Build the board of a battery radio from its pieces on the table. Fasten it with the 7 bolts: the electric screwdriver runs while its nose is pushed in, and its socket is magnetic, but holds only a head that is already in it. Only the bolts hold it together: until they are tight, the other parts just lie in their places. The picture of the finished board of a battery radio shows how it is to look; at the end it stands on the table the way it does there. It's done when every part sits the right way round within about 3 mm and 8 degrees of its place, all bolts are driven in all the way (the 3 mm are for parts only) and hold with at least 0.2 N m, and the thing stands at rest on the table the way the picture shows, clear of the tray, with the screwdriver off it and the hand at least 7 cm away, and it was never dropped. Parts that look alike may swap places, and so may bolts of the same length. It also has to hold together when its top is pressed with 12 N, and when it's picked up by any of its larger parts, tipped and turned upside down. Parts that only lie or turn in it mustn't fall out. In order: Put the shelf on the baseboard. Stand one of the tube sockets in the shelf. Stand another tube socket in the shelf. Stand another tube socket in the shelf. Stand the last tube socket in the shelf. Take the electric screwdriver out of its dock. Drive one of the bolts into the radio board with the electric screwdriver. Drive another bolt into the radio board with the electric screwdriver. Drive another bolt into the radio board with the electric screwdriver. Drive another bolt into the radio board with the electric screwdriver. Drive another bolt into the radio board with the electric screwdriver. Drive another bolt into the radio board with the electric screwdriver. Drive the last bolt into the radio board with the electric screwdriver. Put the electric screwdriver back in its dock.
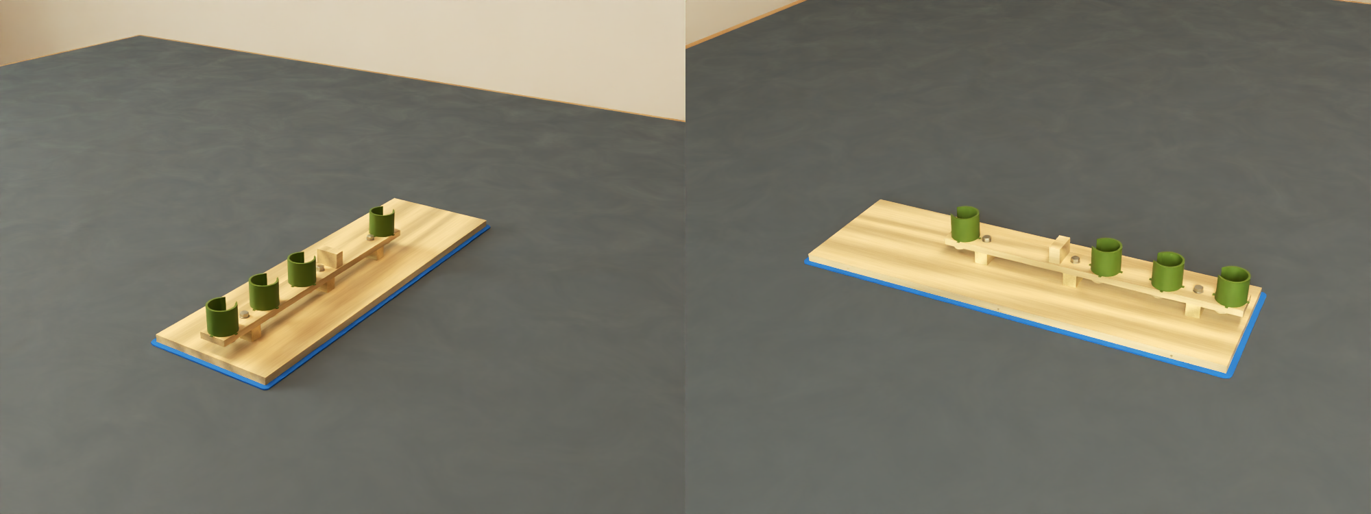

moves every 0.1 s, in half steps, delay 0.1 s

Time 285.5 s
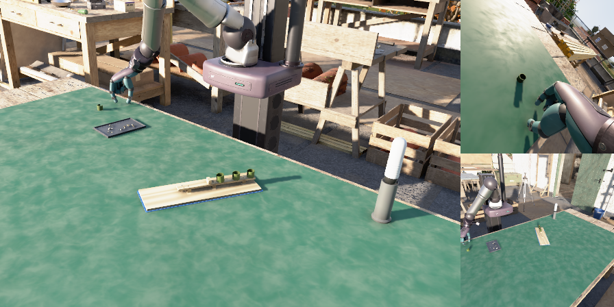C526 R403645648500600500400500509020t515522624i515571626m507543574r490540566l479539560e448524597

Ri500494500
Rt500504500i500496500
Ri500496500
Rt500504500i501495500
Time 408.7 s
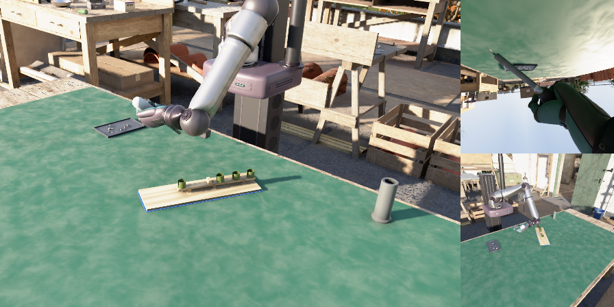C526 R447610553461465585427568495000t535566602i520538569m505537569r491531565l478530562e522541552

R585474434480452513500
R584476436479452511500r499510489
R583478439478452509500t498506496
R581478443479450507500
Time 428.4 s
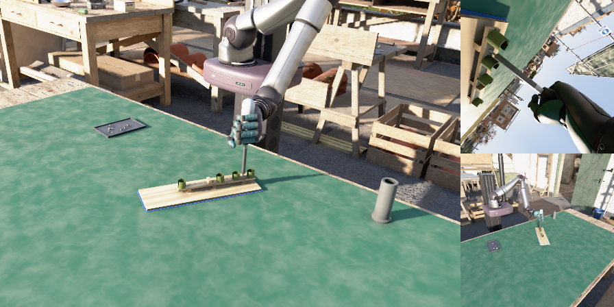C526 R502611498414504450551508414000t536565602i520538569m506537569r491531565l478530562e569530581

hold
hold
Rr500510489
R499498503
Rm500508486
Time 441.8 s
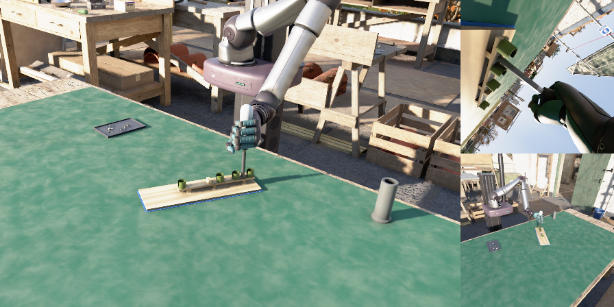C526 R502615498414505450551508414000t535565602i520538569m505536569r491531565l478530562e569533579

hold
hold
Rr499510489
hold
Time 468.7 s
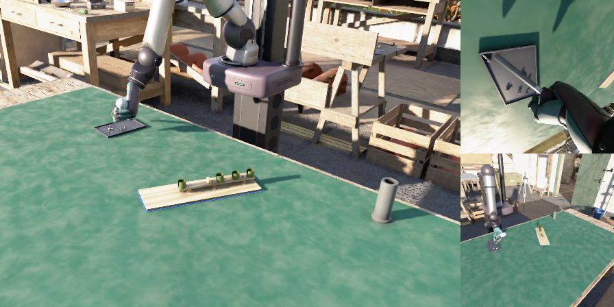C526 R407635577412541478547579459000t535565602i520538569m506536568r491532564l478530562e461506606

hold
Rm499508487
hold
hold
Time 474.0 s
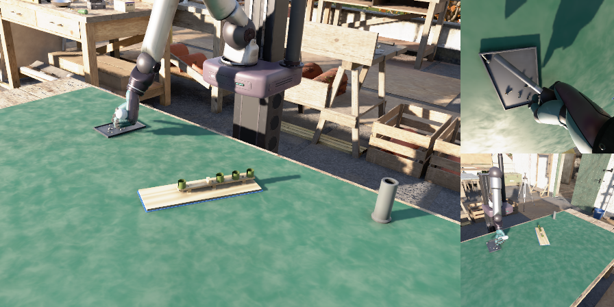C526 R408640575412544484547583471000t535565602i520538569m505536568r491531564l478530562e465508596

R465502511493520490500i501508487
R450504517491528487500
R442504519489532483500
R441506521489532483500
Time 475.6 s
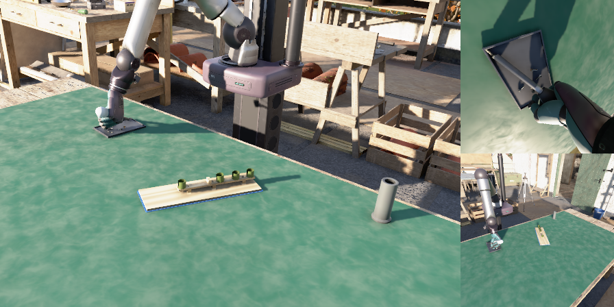C526 R397643580417556497551573455000t535565602i520538569m505536568r491532564l478530562e452512613

R494486514514522545500e609538311
R495480516511522548500
R495478516510522549500e614568342
R497476515510520549500
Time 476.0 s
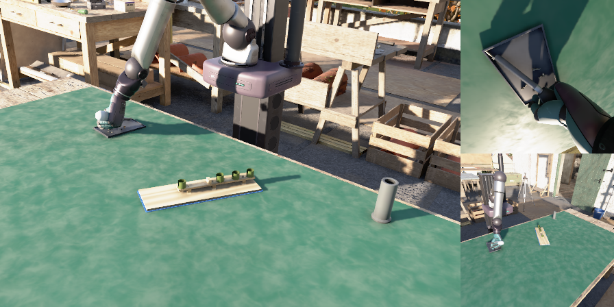C526 R395642582409539511531586460000t535565602i520538569m505536568r491532564l478530562e467515584

R497476515508520550500r500510490e618594367
R499476516508520550500e624608378
R501476515510520549500t499504497e627622389
R503474514510520549500
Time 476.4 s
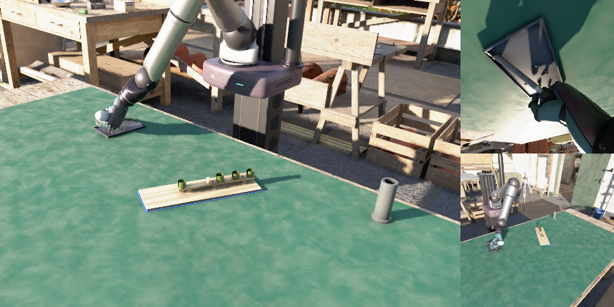C526 R395638584404516523506593463000t535565602i520538569m505536568r491532564l478530562e484528563

R505474513510520549500e641654416
R505474513510520549500r499510490e648676433
R506474512510518549500m501508488l501509486e650692454
R507476510509518547500e641696477
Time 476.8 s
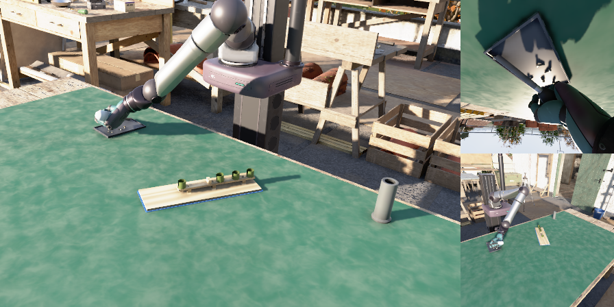C526 R395634586407492535481593470000t535565602i520538569m505536568r491531564l478530561e504549549

R508478507508516546500e611668497
R510480506506512537500i502508486
R507484501504508525500e539566507
R503486501501504515500e521532505
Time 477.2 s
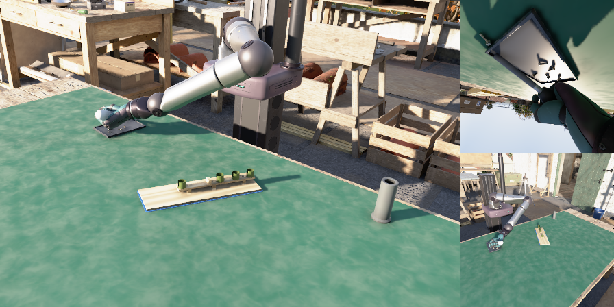C526 R396630588415469542458588478000t535565602i520538568m506536568r491531564l478530561e522574546

R501490502m500508488r498511491
R501492502
hold
R500492500
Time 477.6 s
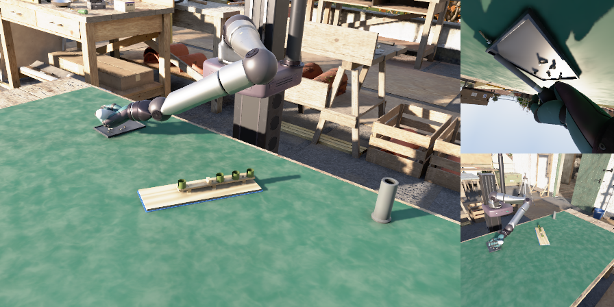C526 R397629588418463543452585480000t535565602i520538568m506536568r491532564l478530561e525578547

R500492500m499508488l500509487
R497492495496498497500
R495490491496496493500
R494488489495494487500e504484500
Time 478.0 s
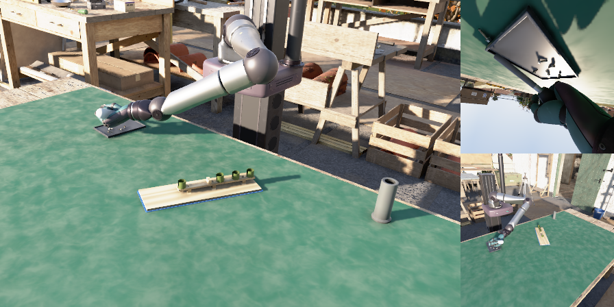C526 R397628587418463543451585480000t535565602i520538568m505536568r491532564l478530561e525578547

R495488494494492480500i501508487
R494486497493490474500
R494488497493490477500
R496492497494492483500
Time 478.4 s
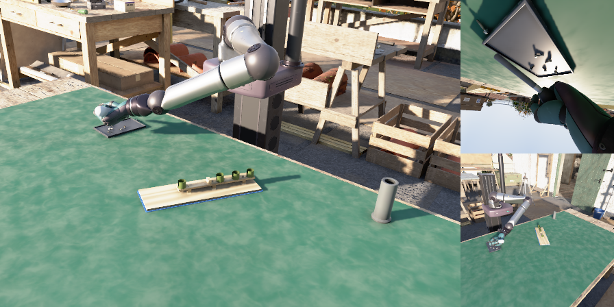C526 R396627585413471540459588476000t535565602i520538569m505536568r491532564l478530561e525573546

hold
Rm500508488
Rl501509487
hold
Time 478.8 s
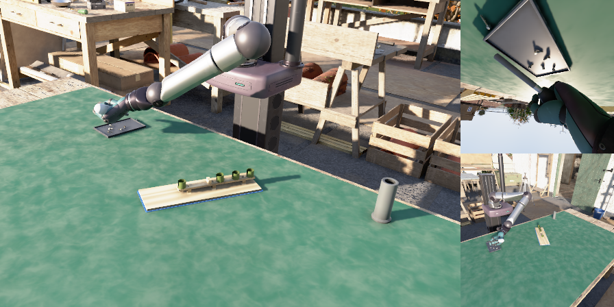C526 R396626585410477538466590473000t535565602i520538569m505536568r491532564l478530561e518560546

R499500503r499510490
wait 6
Rt499504498
Rm501508488
hold
hold
Rr499511491
Rt498504498m500508488
hold
hold
hold
hold
hold
Rm499508488
hold
Rt499505497l500509488
hold
hold
hold
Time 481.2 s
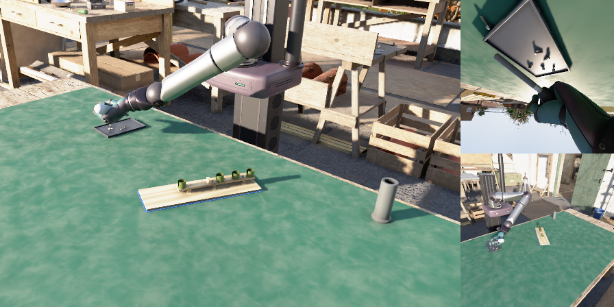C526 R395626585410478538466590473000t535565602i520538569m505536568r491532564l478531562e518560546

Rm500508488r499510490
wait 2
R499498503499500498500
R501500502497498490500
R504504503494494483500
R503508501491490473500l500509487
R502512499486488464500t498505496
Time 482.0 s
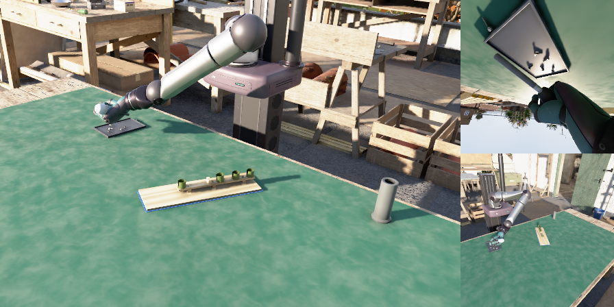C526 R396627585409482537470591471000t535565602i520538569m505536568r491532564l478531562e515556547

R502514495485484458500
R502516495484484456500
R501516493484482456500
R500516491486482455500
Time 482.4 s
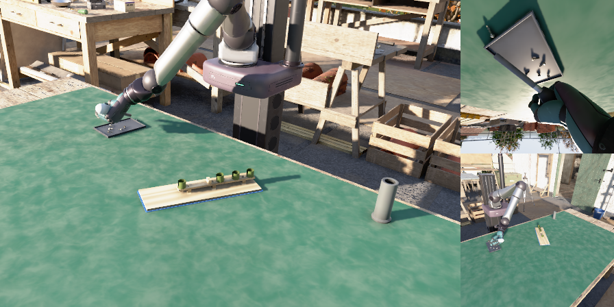C526 R396631584405504531492593463000t535566601i520538569m505536568r491532564l478530562e498534555

R502516490487482453500
R502516490487482453500t499504498
R504516491489484456500m501508488l501509487
R504518491491484460500r498510491
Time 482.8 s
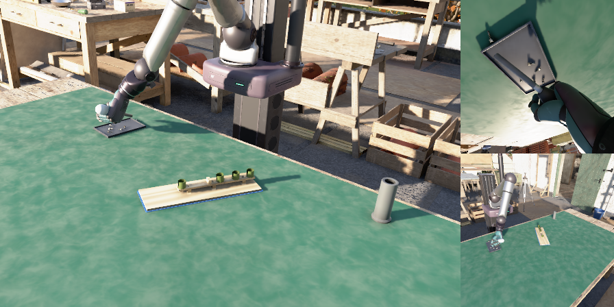C526 R396635582406528521517589458000t535566601i520538569m505536568r491532564l478530562e481517572

R503518492493488470500
R502520495495492478500
R503514496m500508488
R502510499498498492500
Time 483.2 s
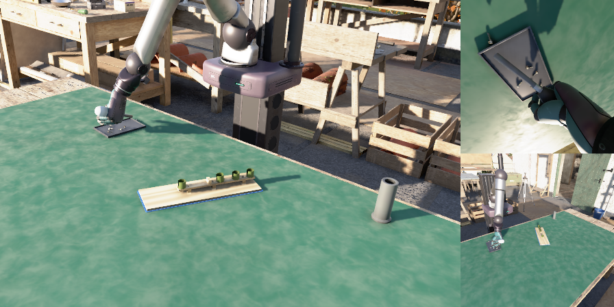C526 R397639581410542514533584456000t535565602i520538569m506536568r491532564l478531562e469512587

R503504501
Rt498504498
hold
hold
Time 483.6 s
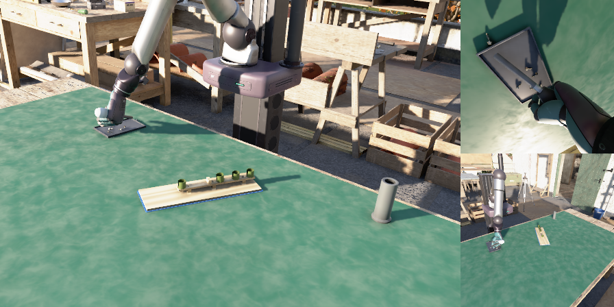C526 R397640580411544514535583456000t535565602i520538569m506536568r491532564l478531562e467512589

Rr499510490
hold
hold
Rm499508488l500509487
hold
hold
hold
Rt499504497
hold
Rm500508488
hold
hold
hold
Rl500509486
Rr499511491
hold
hold
hold
hold
Rm501508488
hold
Rl501509487
hold
hold
Rm500508488
hold
hold
hold
Ri502507486
Rt498503498r499510490
Rm499508488
hold
hold
hold
hold
Ri501508487l500509487
hold
hold
Rt499504498m500508488
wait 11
Rm501508488r499511491
hold
hold
hold
Rt499505497
Rm500508488
hold
Rl501509487
hold
Ri501508487r498510491
Rm499508488
hold
hold
hold
Rr499510490
hold
hold
Rl500509487
Rt498504498m500508488
hold
hold
hold
hold
hold
hold
hold
Rm501508488
Rr499511491
Rt499504497
hold
hold
hold
Rm500508488
hold
hold
hold
hold
Rm499508488
hold
hold
hold
hold
hold
Rt498504498r499510490l501509487
hold
Rm500508488
Ri502508487
hold
hold
hold
hold
hold
hold
R501494502
R500482504496502500500i501508487m501508488l500509487
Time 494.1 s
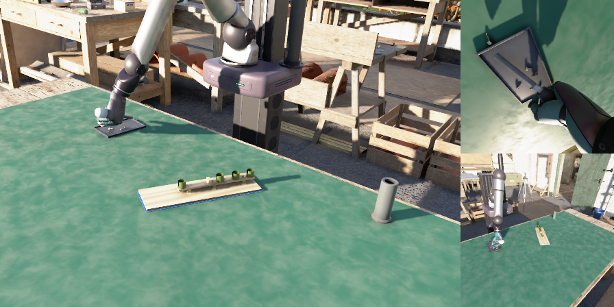C526 R397640580411544514535583456000t535565602i520538569m505536568r491531564l478530562e467512589

R497472511492508502500t499504497
R492466520485516506500
R489464526478524509500
R487462536471530513500
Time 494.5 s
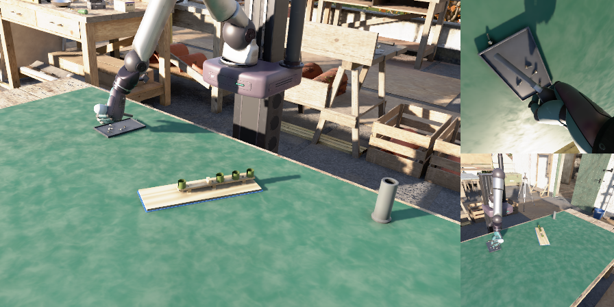C526 R396637581411544515532582453000t535565602i520538569m506536568r491531564l478530562e467510591

R487462540467532515500
R490460546466534517500m500508488e493480544
R493462551467534519500
R495460552468536521500
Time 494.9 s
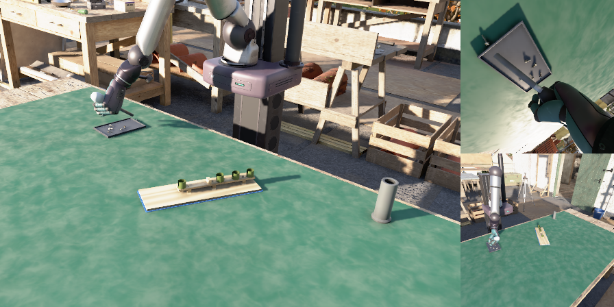C526 R394631587411540523517575436000t535565601i520538569m506536568r491531564l478530562e467506597

R501462554469536523500
R505464554470536525500m499508488
R510468554473536525500
R514472553474536527500
